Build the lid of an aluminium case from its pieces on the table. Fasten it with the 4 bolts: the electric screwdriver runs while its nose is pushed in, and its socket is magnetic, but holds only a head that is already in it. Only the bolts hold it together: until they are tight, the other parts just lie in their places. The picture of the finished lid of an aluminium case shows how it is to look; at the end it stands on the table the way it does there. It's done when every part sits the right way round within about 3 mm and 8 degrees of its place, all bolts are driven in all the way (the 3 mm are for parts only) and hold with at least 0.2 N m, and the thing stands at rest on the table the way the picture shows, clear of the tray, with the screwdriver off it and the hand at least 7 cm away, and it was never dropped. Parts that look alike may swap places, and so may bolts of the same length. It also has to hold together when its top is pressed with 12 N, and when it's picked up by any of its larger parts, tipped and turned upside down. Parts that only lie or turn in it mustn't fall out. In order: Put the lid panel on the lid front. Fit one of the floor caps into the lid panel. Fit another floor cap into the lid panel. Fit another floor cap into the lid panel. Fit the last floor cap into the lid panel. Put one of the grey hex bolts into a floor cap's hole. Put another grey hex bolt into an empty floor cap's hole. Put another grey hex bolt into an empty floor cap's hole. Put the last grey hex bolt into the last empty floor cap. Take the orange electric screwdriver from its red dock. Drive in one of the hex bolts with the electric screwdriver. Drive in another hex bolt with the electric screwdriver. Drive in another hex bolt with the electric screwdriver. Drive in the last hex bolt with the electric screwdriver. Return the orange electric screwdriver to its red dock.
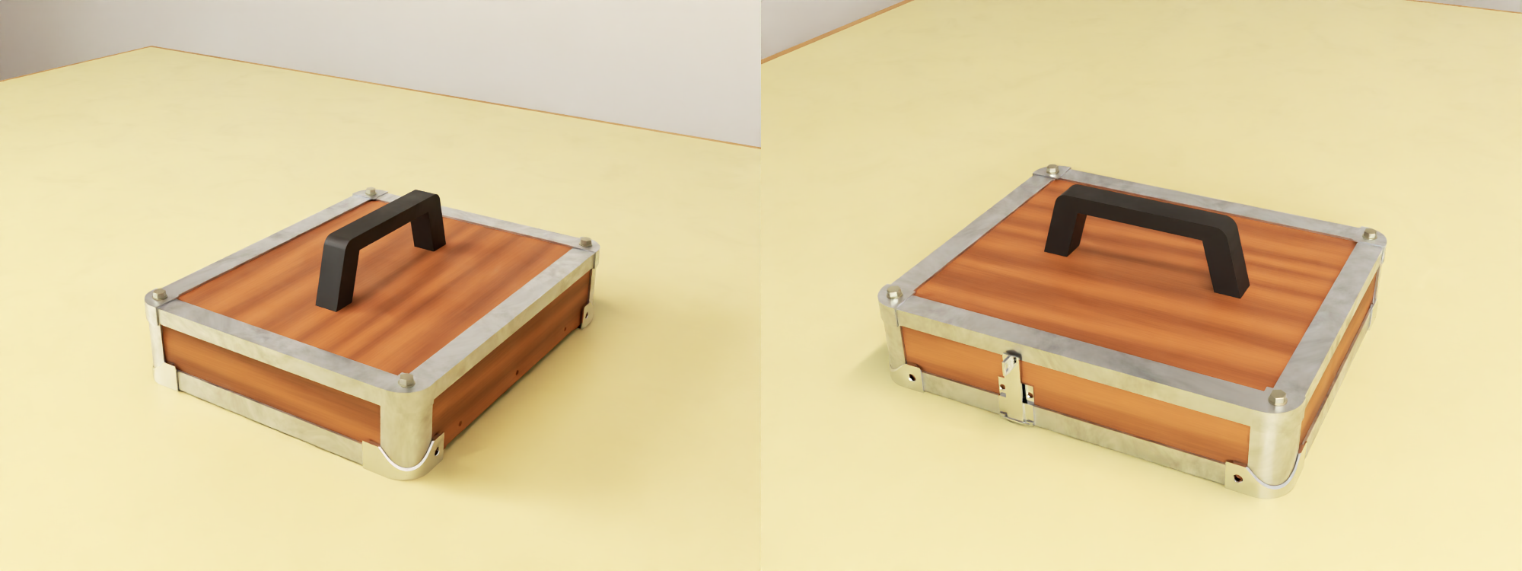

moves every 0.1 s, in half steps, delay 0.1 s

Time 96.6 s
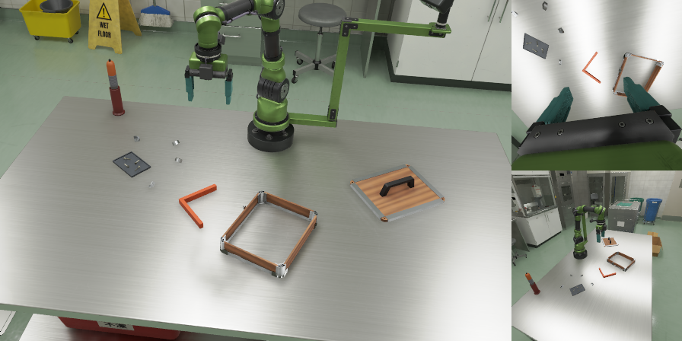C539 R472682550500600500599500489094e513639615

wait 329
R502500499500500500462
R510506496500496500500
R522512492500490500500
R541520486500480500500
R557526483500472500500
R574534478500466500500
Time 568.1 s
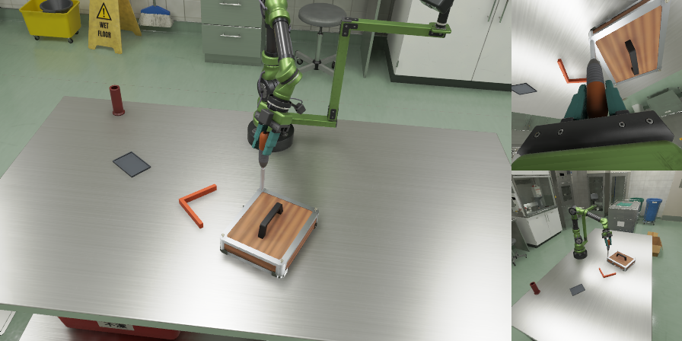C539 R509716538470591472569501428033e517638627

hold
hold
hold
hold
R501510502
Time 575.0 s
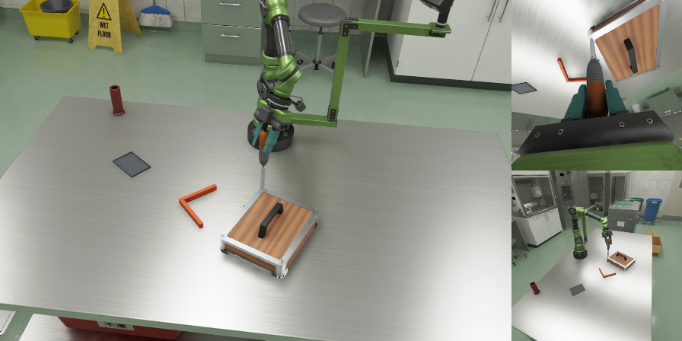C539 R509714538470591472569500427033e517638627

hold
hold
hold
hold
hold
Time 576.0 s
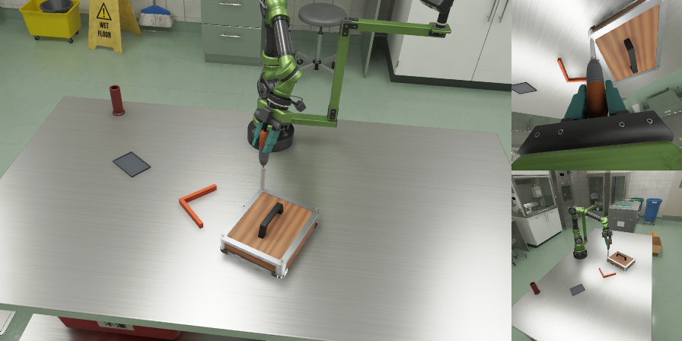C539 R509714538470591472569500427033e517638627

hold
hold
hold
hold
hold
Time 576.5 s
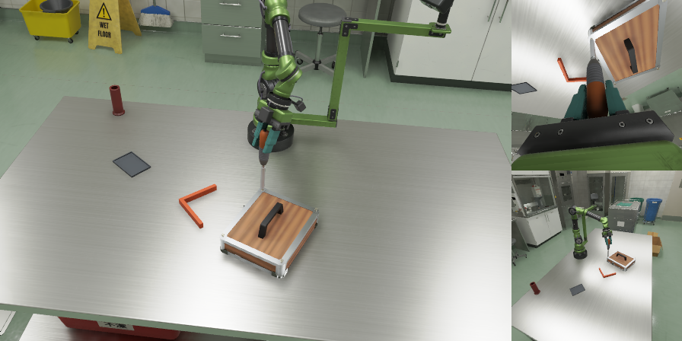C539 R509714538470591472569500427033e517638627

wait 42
R500498500
R502492499
R505486496
R515482493
R528482489
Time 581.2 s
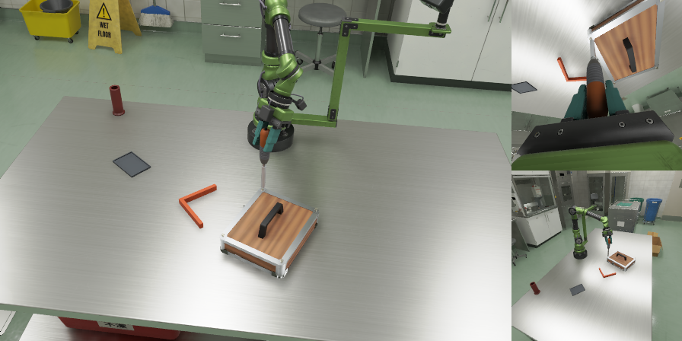C539 R510712537470591472569500427033e517638627

R547484481
R566486472
R579492466
R586498465
R589500462
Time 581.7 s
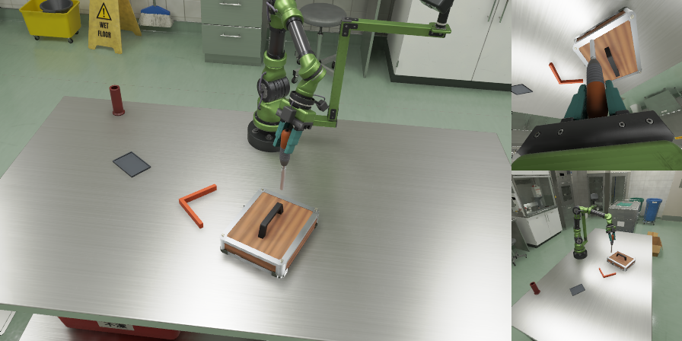C539 R526709530470591473569501427033e522638620

R585498463
R574498470
R561500476499498498500
R542500482
R526500488
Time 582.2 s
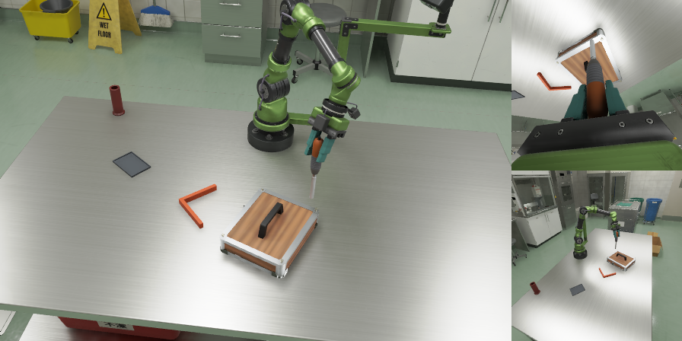C539 R545710522470591472569500428033e532641608

hold
R503498500
hold
R500498500
hold
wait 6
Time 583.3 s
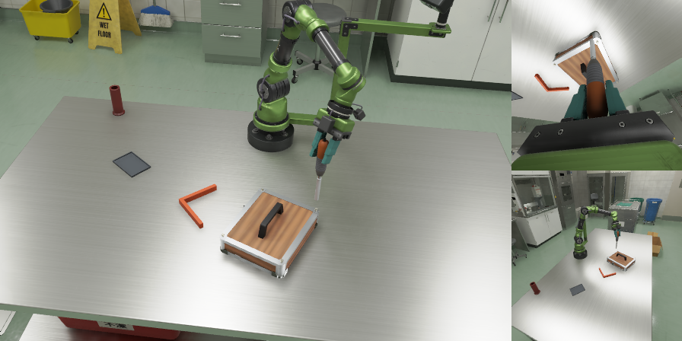C539 R549710521471591472569500428033e534642606

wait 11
R500500497
R501506492
R500512484
R500516479
R500514479
R501512486
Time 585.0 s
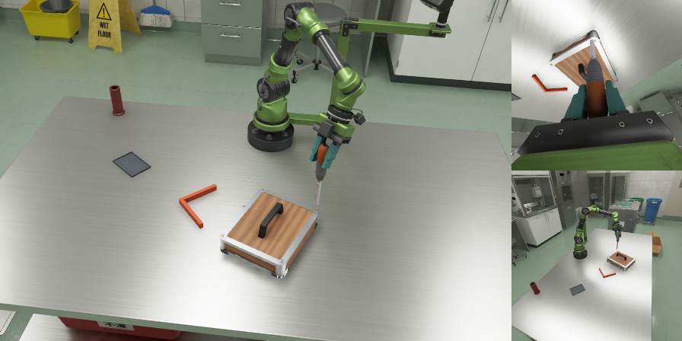C539 R549712518471592472569500428033e536643604

R501512492
R500512497
R500512500
R500512500
hold
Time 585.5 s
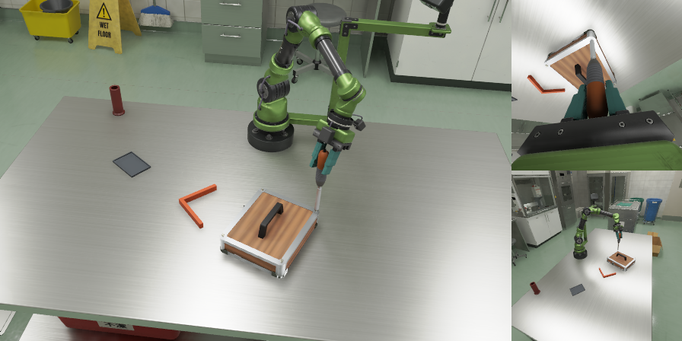C539 R549715515471591472569500428033e537644601

hold
R501508502
hold
R501508502
R500508500
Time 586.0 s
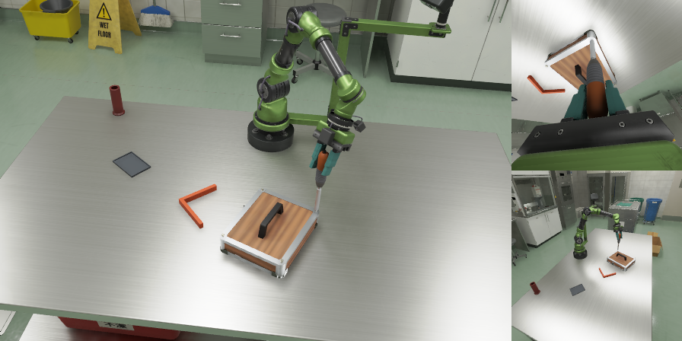C539 R549716516471591472569500428033e537644601

R500510500
hold
hold
hold
R501510502
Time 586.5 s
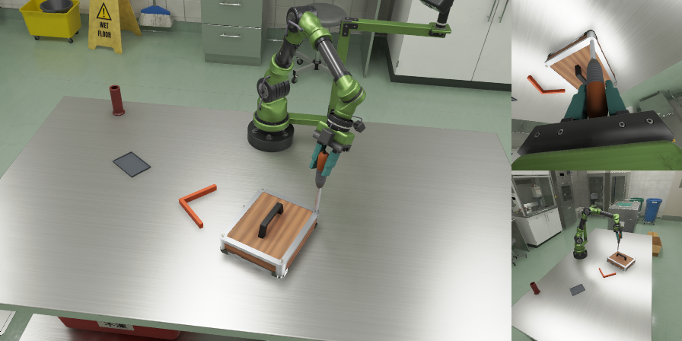C539 R549716515471592472569500428033e537644601

hold
hold
hold
hold
R500510500
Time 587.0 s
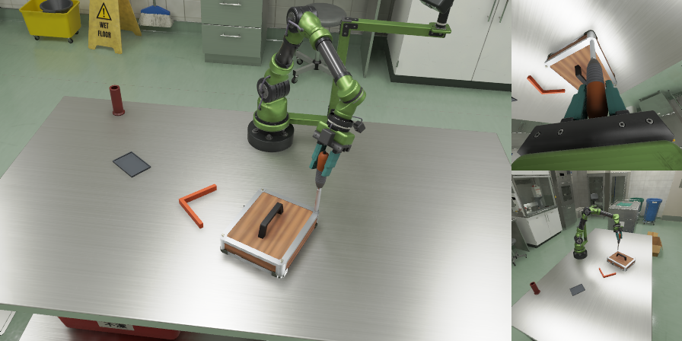C539 R549716516471591472569500428033e537644601

hold
hold
hold
hold
hold
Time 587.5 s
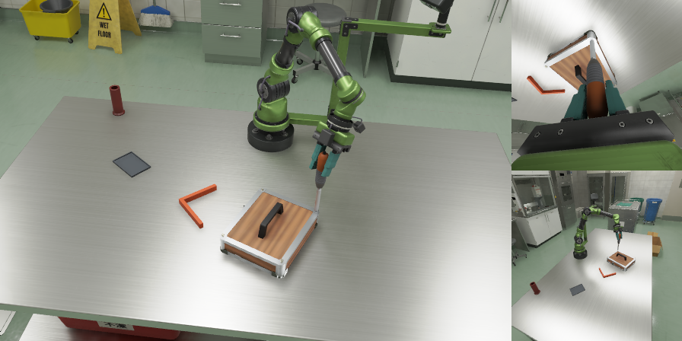C539 R549716515471591472569500428033e537644601

R501510502
hold
hold
R500508500
hold
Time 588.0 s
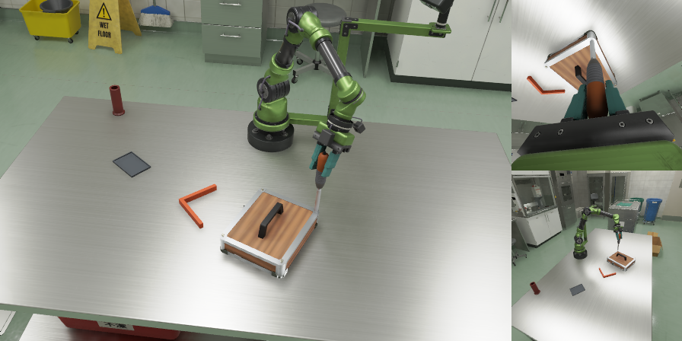C539 R549717516471591472569500428033e537644601

R500510500
hold
hold
hold
hold
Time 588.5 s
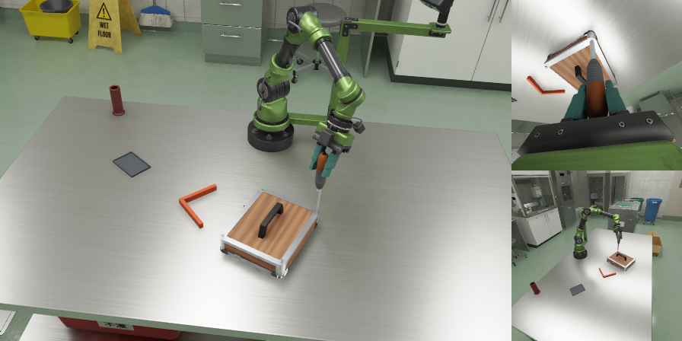C539 R549717515471591472569500428033e537644601

hold
hold
R501510502
hold
hold
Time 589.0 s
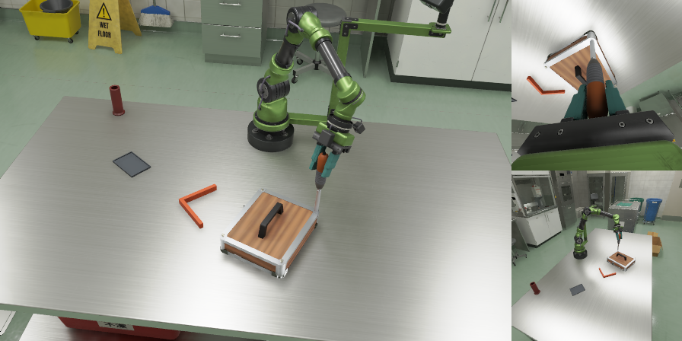C539 R549717516471591472569500428033e537644601

hold
hold
R500510500
hold
hold
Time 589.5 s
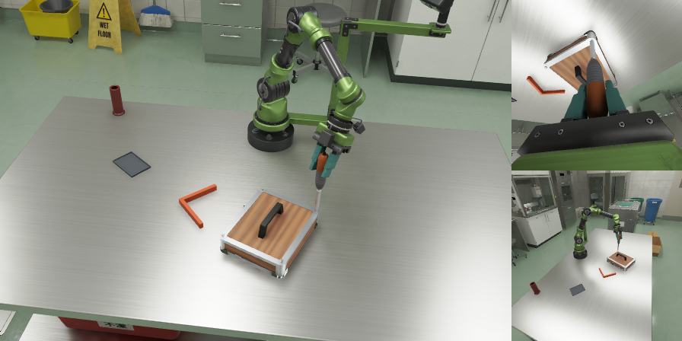C539 R549717516471591472569500428033e537644601

hold
hold
hold
hold
R501510502
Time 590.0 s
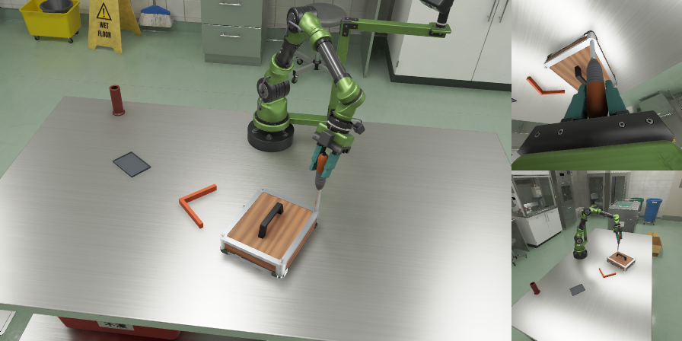C539 R549717515471591472569500428033e537644601

hold
hold
hold
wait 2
Re489500494
hold
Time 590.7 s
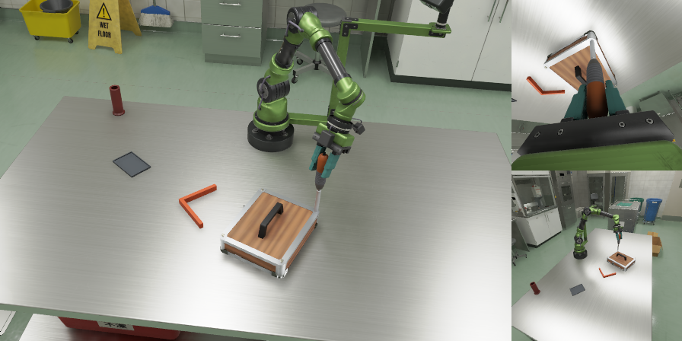C539 R549718516471591472569500428033e537644601

hold
hold
hold
hold
R500508500
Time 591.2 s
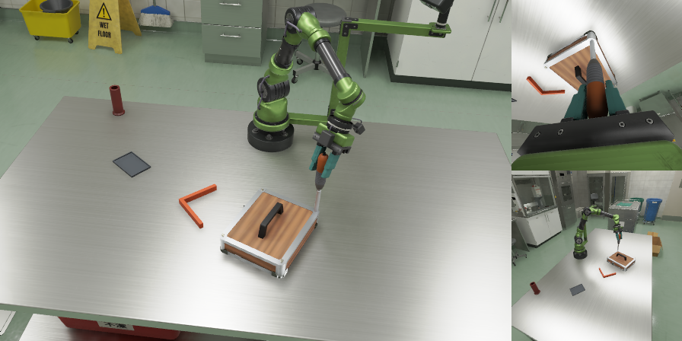C539 R549718516470591472569500428033e536644600

R501506502
R501502502
R501498502
R501498502
R501498502
